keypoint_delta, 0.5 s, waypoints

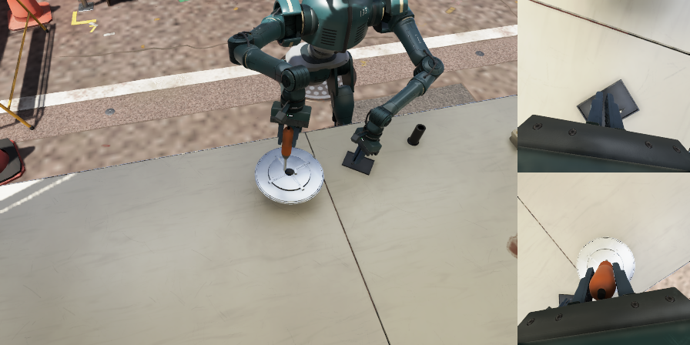R 89 833 686, -5 97 -25, -98 0 21, 32. L 384 1103 814, -21 96 -18, -33 11 94, 7. Base. Camera 1914, 0 83 56, 100 0 0

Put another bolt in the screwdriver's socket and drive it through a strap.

R466525498472500506534500489 L482513493551506550547512540 B500500500
